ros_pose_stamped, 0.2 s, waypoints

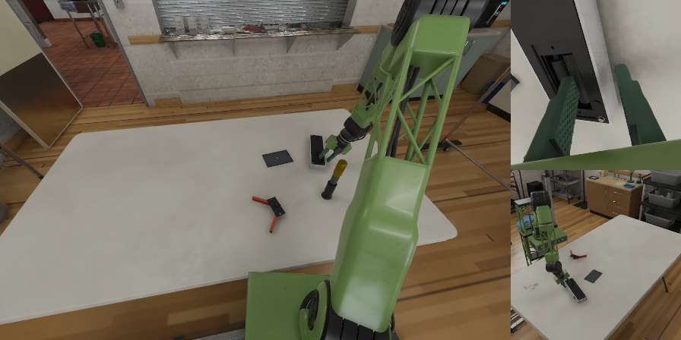R 759 -141 27, 6 37 -93, -11 -92 -37, 38. Base. Head 2 48. Camera 19 197 747, 67 2 -74, 3 -100 0
pose: {position: {x: 0.7593, y: -0.1409, z: 0.0266}, orientation: {x: -0.980, y: 0.061, z: -0.016, w: 0.189}}
gripper: {position: 0.0382}
base: {forward: 0.0000, left: 0.0000, turn_left: 0.000}
head: {pan: 0.034, tilt: 0.836}

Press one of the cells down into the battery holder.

pose: {position: {x: 0.7593, y: -0.1400, z: 0.0245}, orientation: {x: -0.980, y: 0.061, z: -0.016, w: 0.189}}
